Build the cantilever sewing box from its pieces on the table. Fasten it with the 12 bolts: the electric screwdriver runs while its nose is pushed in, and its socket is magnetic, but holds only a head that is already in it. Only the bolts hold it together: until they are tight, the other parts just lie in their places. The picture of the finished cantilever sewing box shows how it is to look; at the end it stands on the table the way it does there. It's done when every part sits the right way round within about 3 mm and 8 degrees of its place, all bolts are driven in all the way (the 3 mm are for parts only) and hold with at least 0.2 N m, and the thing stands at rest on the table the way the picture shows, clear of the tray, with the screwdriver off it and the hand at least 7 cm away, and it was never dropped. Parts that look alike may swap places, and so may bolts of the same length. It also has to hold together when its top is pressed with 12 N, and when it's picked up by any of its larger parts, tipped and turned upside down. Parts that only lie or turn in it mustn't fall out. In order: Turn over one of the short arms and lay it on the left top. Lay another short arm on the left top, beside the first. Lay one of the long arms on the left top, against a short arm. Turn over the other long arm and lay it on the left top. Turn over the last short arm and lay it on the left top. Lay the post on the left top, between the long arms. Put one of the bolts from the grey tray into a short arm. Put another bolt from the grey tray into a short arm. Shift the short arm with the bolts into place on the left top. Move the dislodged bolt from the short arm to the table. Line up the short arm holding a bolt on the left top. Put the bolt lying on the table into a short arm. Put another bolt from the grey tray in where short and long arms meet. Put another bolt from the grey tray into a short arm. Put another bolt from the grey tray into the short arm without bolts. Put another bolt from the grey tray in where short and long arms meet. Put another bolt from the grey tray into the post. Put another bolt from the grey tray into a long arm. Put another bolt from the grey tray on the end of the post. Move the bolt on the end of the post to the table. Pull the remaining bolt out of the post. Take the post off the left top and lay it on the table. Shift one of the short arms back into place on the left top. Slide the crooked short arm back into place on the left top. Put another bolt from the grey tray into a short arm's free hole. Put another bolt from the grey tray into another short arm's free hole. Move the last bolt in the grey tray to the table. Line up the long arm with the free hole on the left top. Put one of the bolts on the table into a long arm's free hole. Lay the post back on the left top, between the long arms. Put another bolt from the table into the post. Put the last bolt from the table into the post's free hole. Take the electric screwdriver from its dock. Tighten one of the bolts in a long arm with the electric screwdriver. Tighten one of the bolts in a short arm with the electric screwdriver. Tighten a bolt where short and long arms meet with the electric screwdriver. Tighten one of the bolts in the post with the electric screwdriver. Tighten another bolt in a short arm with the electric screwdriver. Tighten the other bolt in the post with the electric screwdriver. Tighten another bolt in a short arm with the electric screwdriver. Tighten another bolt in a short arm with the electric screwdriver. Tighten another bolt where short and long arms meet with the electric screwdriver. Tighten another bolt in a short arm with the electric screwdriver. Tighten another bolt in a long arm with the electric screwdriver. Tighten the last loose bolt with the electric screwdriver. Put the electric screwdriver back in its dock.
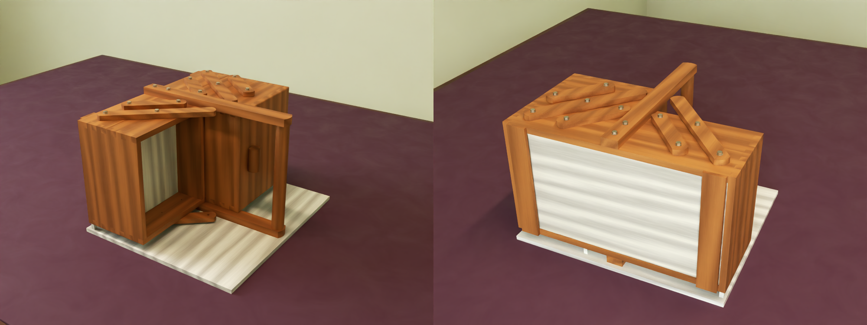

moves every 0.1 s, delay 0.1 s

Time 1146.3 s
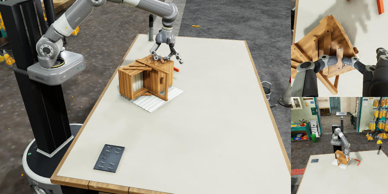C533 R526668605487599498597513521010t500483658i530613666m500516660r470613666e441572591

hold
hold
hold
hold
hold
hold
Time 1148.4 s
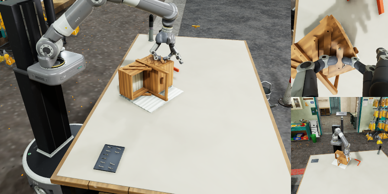C533 R526668605487599498597513521010t500483658i530613666m500516660r470613666e441572591

hold
hold
hold
hold
hold
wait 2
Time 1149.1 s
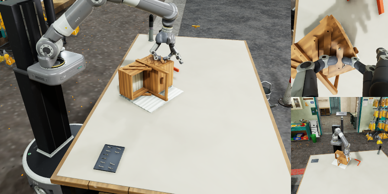C533 R526668605487599498597513521010t500483658i530613666m500516660r470613666e441572591

hold
hold
R499500500500502500500
R499500500500503500500
R499500499500503500500
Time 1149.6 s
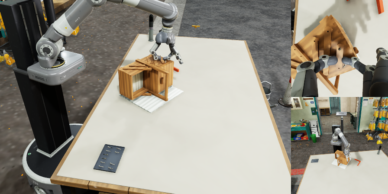C533 R526668605487599498597513519010t500483658i530613666m500516660r470613666e441572591

R499500499500504500500
R498500499500504500500
R498500499500503500500
R499500499500503500500
R499500500500503500500
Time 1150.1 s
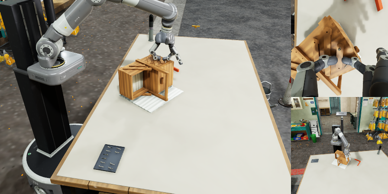C533 R525668605487599499598513513010t500483658i530613666m500516660r470613666e440571591

R499500500
hold
hold
hold
hold
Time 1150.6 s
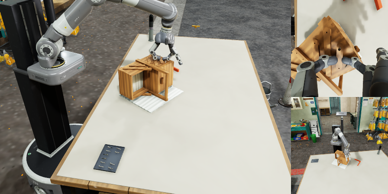C533 R525668605487599499599513510010t500483658i530613666m500516660r470613666e440571591

hold
hold
hold
hold
hold
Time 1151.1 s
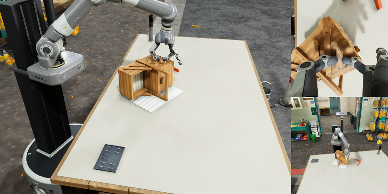C533 R525668605487599499599513511010t500483658i530613666m500516660r470613666e440571591

hold
hold
hold
hold
hold
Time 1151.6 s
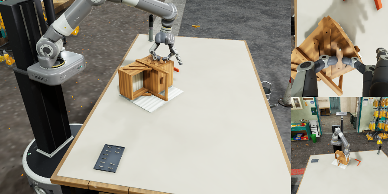C533 R525668605487599499599513511010t500483658i530613666m500516660r470613666e440571591

hold
hold
hold
hold
hold
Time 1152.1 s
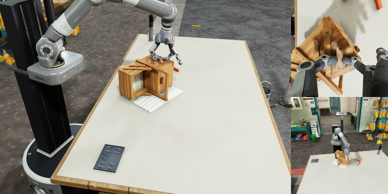C533 R525668605487599499599513511010t500483658i530613666m500516660r470613666e440571591

hold
hold
hold
hold
hold
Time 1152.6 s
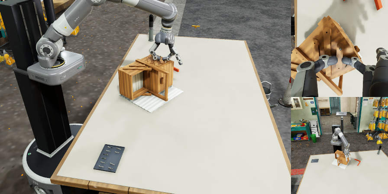C533 R525668605487599499599513511010t500483658i530613666m500516660r470613666e440571591

hold
hold
hold
hold
hold
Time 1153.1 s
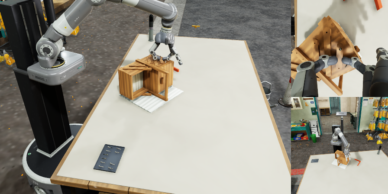C533 R525668605487599499599513511010t500483658i530613666m500516660r470613666e440571591

hold
hold
hold
hold
hold
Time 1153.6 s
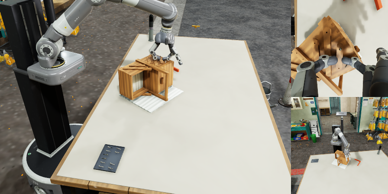C533 R525668605487599499599513511010t500483658i530613666m500516660r470613666e440571591

hold
hold
hold
hold
hold
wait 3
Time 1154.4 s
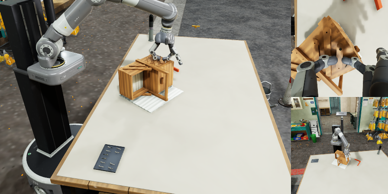C533 R525668605487599499599513511010t500483658i530613666m500516660r470613666e440571591

hold
hold
hold
hold
hold
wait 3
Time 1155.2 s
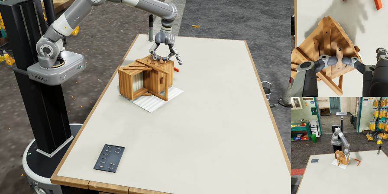C533 R525668605487599499599513511010t500483658i530613666m500516660r470613666e440571591

hold
hold
hold
hold
hold
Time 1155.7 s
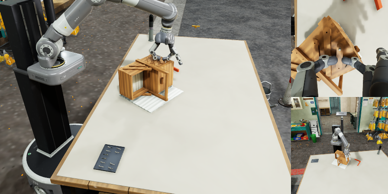C533 R525668605487599499599513511010t500483658i530613666m500516660r470613666e440571591

hold
hold
hold
hold
hold
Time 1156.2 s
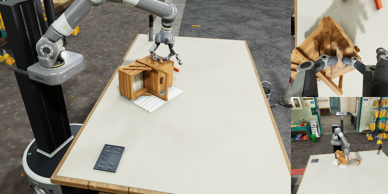C533 R525668605487599499599513511010t500483658i530613666m500516660r470613666e440571591

hold
hold
hold
hold
hold
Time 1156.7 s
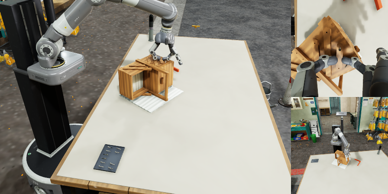C533 R525668605487599499599513511010t500483658i530613666m500516660r470613666e440571591

hold
hold
hold
hold
hold
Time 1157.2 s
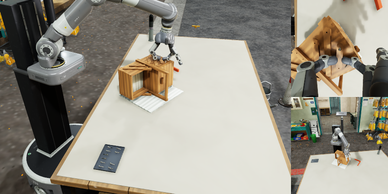C533 R525668605487599499599513511010t500483658i530613666m500516660r470613666e440571591

hold
hold
hold
hold
hold
hold
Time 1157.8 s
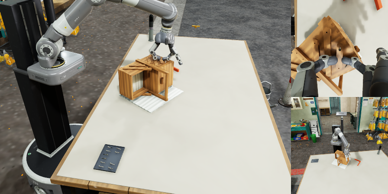C533 R525668605487599499599513511010t500483658i530613666m500516660r470613666e440571591

hold
hold
hold
hold
hold
